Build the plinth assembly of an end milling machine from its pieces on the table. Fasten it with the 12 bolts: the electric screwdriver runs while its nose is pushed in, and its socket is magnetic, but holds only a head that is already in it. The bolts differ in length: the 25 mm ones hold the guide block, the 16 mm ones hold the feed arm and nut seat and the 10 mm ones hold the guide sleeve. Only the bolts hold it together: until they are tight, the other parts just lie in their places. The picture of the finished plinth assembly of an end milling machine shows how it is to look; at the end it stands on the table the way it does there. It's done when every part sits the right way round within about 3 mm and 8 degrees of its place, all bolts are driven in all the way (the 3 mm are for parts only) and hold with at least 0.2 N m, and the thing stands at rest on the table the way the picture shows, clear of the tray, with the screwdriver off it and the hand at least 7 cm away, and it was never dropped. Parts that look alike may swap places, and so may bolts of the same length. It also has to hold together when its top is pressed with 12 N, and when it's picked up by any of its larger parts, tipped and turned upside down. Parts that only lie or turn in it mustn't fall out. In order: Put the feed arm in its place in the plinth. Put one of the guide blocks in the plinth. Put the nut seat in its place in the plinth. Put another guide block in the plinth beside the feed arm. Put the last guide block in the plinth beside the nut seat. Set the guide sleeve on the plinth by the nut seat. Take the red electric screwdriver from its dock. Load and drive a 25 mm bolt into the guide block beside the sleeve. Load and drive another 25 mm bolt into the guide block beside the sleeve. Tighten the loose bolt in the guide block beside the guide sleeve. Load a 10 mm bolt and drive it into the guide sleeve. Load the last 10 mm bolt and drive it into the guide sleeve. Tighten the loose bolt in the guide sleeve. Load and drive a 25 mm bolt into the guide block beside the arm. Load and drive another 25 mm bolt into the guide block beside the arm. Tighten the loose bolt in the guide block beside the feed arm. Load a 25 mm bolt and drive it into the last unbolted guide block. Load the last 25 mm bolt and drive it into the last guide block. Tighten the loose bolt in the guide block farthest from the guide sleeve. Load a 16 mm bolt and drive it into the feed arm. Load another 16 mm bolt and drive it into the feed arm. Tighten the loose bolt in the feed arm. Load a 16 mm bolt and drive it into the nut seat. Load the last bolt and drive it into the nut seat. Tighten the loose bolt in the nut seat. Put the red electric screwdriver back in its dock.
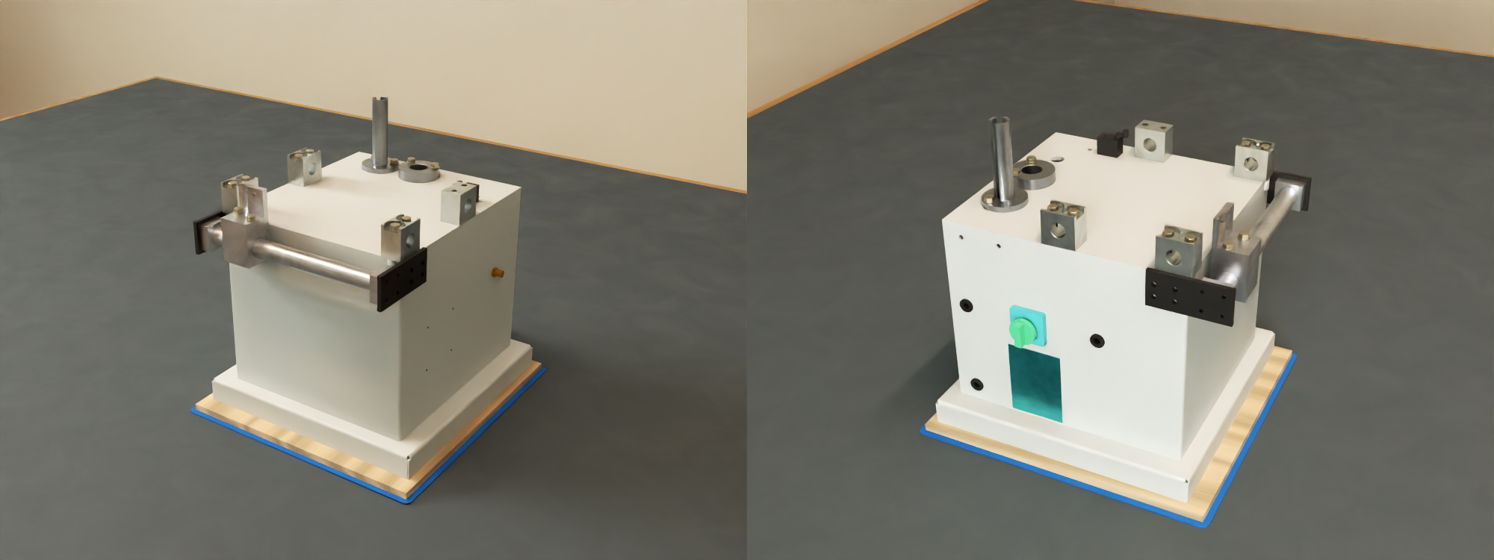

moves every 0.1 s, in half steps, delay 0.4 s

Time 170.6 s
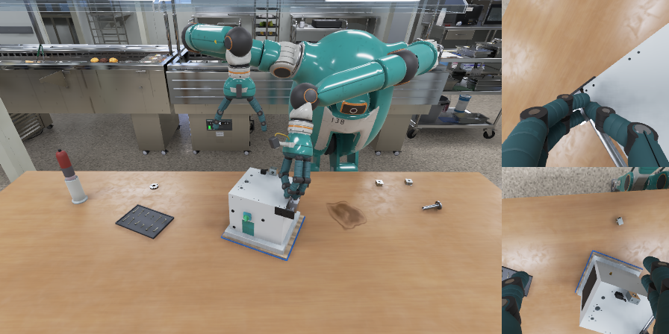C533 R491590446500600500600500500126t500425646i512574647m488574647e452538510 L524609387486587452455537581000t500509645i512496645m488492647e600547446

Li500497501m500499500
hold
hold
hold
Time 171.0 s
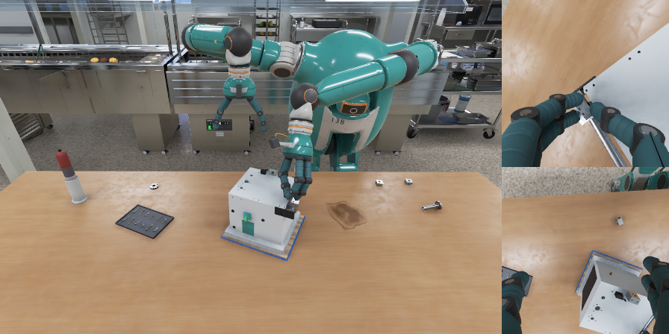C533 R491590446500600500600500500126t500425646i512574647m488574647e452538510 L524609387486587452455537581011t500514645i512487646m488487646e600547446

hold
hold
hold
hold
hold
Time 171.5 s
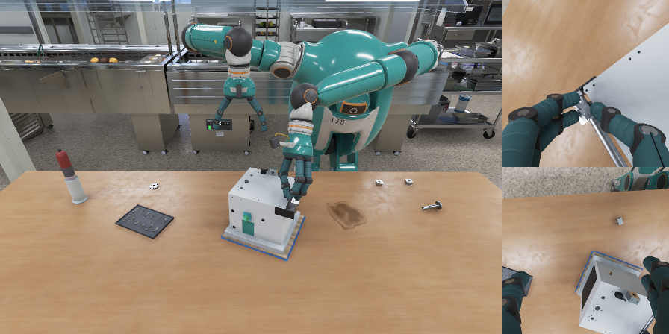C533 R491590446500600500600500500126t500425646i512574647m488574647e452538510 L524609387486587452455537581011t500514645i512486647m488486646e600547446

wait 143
L500498500
L500496500
L500496500
L500496500
Lt500498500i500503500m500502500
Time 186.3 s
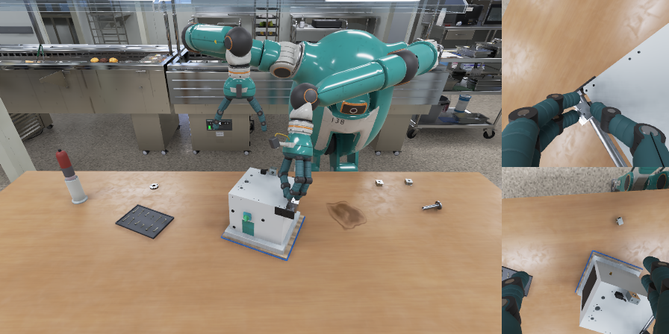C533 R491590446500600500600500500126t500425646i512574647m488574647e452538510 L524609387486587452455537581011t500514645i512486647m488486646e600547446

Lt500496500i500505500m500504500
Li500505500m500504500
Lt500496500i500505500m500505500
Lt500496500i500505500m500505500
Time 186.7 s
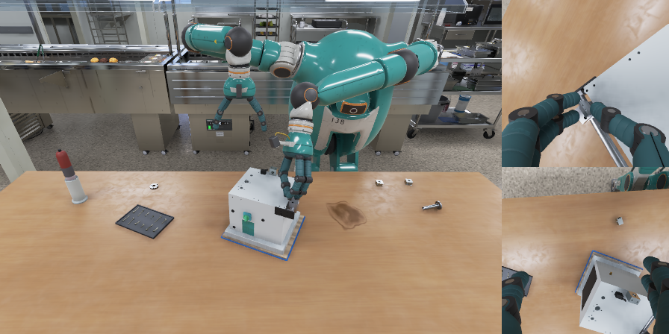C533 R491590446500600500600500500126t500425646i512574647m488574647e452538510 L524608387486587452455537581011t500514645i512486647m488486646e600546446

Lt500496500i500505500m500505500
Lt500499500i500501500m500501500
Lt500498499i500502499m500502499
Lt500497498i500502498m500502498
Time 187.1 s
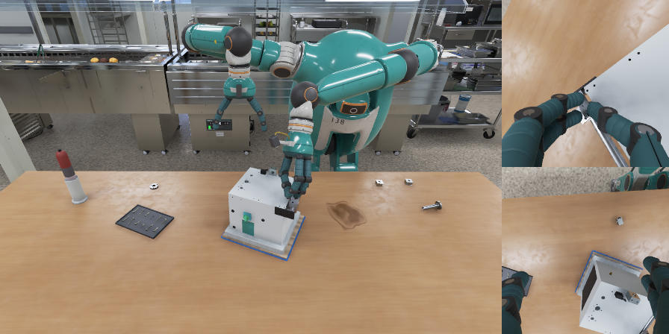C533 R491590446500600500600500500126t500425646i512574647m488574647e452538510 L524608387486587452455537581002t500510645i512492647m488491646e600546446

Lt500496498i500503498m500504498
hold
Lt500497499i500502500
hold
